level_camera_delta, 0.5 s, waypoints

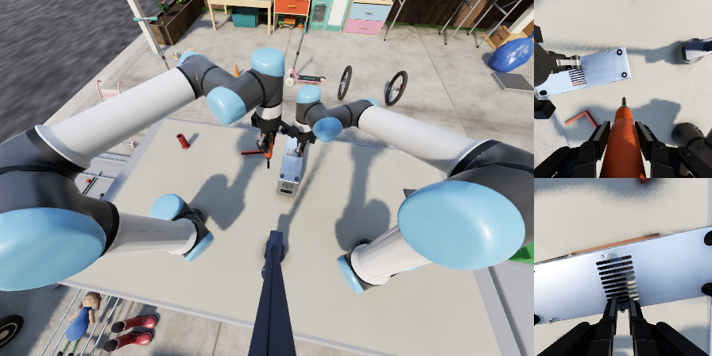R 157 653 506, 8 100 -4, 42 1 91, 14. L 8 501 417, 2 100 0, -43 1 -90, 42. Camera 846, 0 87 49, 100 0 0

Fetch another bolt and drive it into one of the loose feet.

R499500501500500500507 L500499500500500501490
